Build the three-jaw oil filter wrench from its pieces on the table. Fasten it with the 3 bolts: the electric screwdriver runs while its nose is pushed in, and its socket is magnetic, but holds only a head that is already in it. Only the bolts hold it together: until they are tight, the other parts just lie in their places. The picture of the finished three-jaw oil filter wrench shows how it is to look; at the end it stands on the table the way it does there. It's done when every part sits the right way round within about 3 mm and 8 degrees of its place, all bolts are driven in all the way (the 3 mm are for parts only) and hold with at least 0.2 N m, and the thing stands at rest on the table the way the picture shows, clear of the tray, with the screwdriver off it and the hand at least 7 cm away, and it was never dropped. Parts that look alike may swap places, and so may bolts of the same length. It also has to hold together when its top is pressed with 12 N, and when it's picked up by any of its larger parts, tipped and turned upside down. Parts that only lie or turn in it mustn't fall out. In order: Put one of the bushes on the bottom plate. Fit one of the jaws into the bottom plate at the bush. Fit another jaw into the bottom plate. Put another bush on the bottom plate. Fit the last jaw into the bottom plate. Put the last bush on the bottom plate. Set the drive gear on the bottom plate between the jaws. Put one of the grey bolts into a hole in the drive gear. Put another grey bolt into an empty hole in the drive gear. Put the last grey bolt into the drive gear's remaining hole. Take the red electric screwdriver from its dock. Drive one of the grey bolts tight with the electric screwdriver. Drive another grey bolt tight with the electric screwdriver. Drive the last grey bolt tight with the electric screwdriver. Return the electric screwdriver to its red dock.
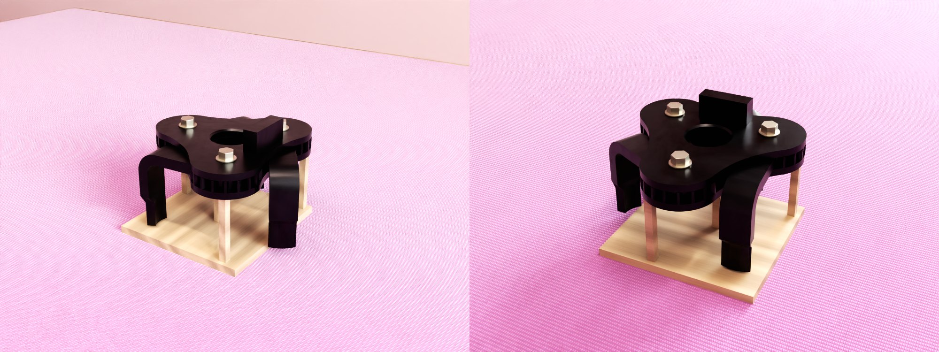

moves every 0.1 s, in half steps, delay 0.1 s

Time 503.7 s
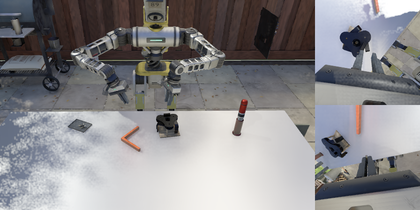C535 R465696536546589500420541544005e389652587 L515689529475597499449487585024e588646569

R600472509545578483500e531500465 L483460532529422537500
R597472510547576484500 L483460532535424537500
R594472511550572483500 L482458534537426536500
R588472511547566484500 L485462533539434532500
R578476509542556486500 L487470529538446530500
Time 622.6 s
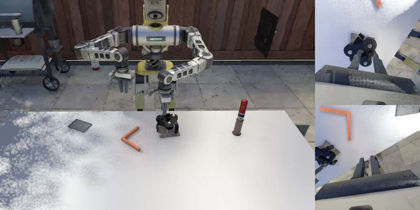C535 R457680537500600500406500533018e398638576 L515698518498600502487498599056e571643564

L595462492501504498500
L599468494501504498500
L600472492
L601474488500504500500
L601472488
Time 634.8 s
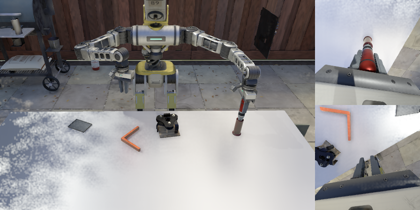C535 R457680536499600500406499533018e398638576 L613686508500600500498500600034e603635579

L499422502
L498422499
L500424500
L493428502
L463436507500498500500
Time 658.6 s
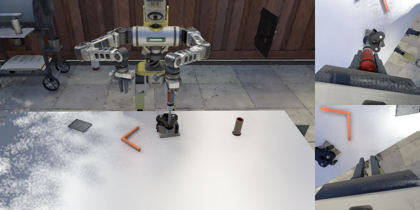C535 R457680537499600500406500533018e398639576 L519672505499600500485500599033e562629562

hold
L502508501
L502508501
L502510501
L502510501
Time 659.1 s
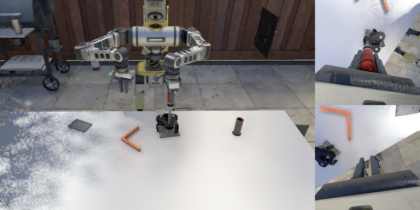C535 R457680537499600500406500533018e398639576 L519673505499600500485500599033e562629562

L502510501
L502510501
L502510501
L502510501
L502510501
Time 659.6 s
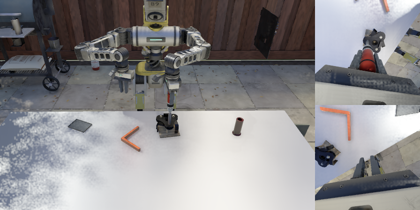C535 R457680537499600500406500533018e398639576 L519674505499600500485500599033e562630562

L502510501
L502510501
L502510501
L502510501
L502510501
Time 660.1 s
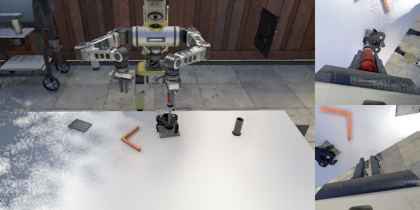C535 R457680537499600500406500533018e398639576 L519674505499600500485500599033e562630562

L502512501
hold
hold
hold
L502510501
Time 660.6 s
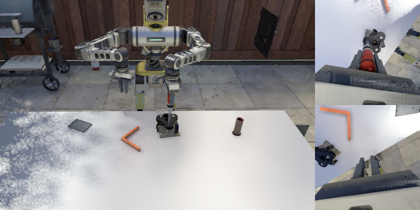C535 R457680537499600500406500533018e398639576 L519674505499600500484500599033e562630562

hold
L502512501
hold
hold
L502512501
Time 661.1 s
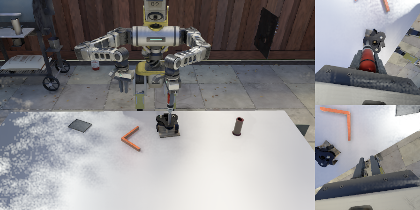C535 R457680537499600500406500533018e398639576 L519674505499600500485500599033e562630562

hold
hold
L502514501
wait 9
L502512501
L502506501
L502496501
L500480504
L496464511
L479458533
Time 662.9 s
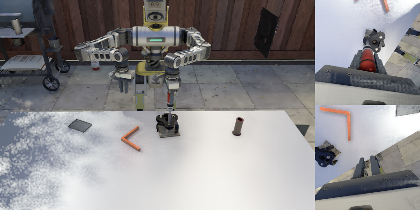C535 R457680536499600500406499533018e398639576 L519671506500600500485500599033e562628562

L458470552
L454488557
L461496551
L474506533
L485510516
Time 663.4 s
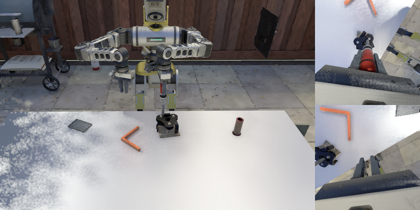C535 R457680537499600500406500533018e398639576 L509668519500600500485500599033e564627563

L494508504
hold
L500500500
hold
hold
hold
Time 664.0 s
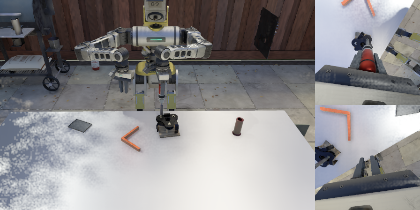C535 R457680536499600500406500533018e398639576 L508669519500600501485499599033e564628563

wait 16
L499502502
L499508502
L500516500
L500520500e504504500
L502518501
hold
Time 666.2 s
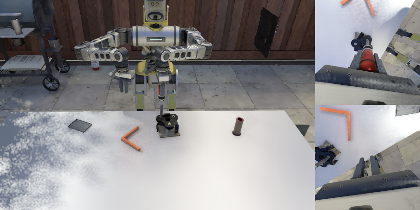C535 R457679537500600500406500533018e398638576 L508672520500600500485500599033e564628562

hold
hold
hold
hold
hold
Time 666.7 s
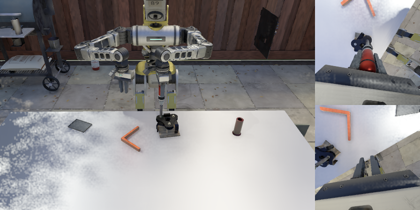C535 R457680537499600500406500533018e398638576 L508672519500600499485501599033e565629562

hold
hold
hold
hold
L504508501
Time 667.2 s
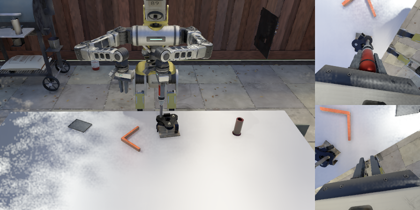C535 R457680537500600500406500533018e398638576 L507672520499600500485500599033e565629562

L504496501
L504490501
L504484501
L504478501
L503482503
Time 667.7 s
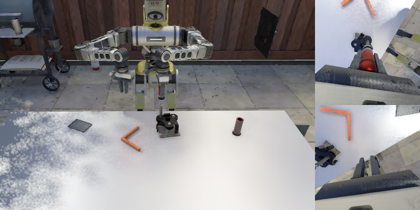C535 R457680536499600500406500533018e398638576 L508671519499600500485500599033e565628563

hold
hold
hold
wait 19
L498500499
L496502499
